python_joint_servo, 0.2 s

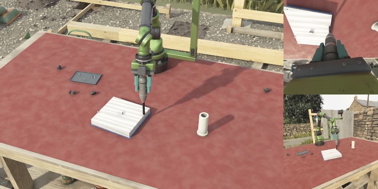R joints -14 18 2 99 -18 60 -12, 442 118 174, 21 4 -98, -21 98 0, 40. Camera 1655 613 1116, -74 -31 -60, -37 93 -2
arm.servo_j([-0.243, 0.318, 0.032, 1.720, -0.316, 1.046, -0.203])
arm.gripper.move(0.040)

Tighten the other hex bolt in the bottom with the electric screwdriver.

arm.servo_j([-0.244, 0.324, 0.031, 1.729, -0.312, 1.029, -0.195])
arm.gripper.move(0.030)
